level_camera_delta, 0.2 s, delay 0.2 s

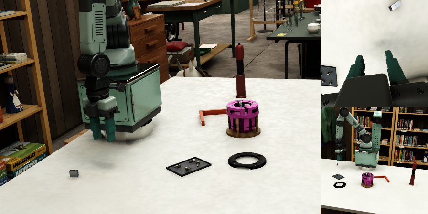R -212 491 1365, 2 100 2, -83 0 56, 44. Camera 603, -2 29 96, 100 8 0

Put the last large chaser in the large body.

R468501517498518502500
